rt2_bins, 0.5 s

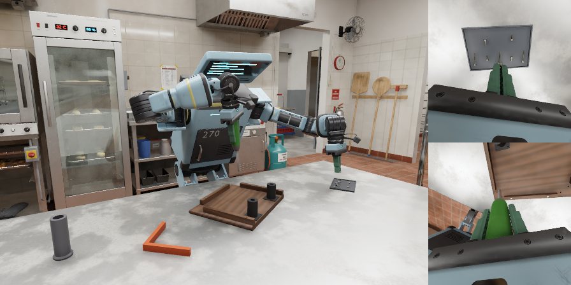R 458 -124 249, -13 22 -97, 55 -80 -25, 34. L 550 360 68, 15 1 -99, 28 -96 4, 2. Base. Camera 1323 -665 421, -87 45 -19, 46 89 -1

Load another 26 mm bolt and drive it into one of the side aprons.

0 192 146 139 194 166 135 200 109 42 141 142 84 37 246 128 128 128
